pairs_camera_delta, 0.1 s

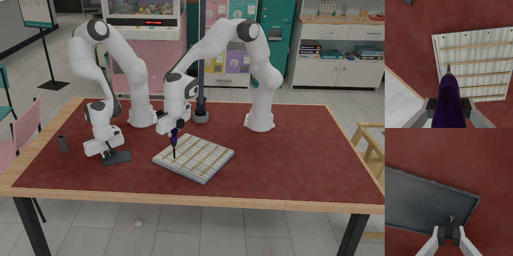R -441 136 1612, 0 86 51, -79 31 -53, 10. L -88 18 1489, -3 84 54, 64 -40 66, 35. Camera 973, 0 -86 -51

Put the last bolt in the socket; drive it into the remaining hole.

R: position x=+0 y=+2 z=+1 rotation rx=+0.0 ry=+6.9 rz=+4.1 | L: position x=+0 y=+0 z=+0 grip=-10
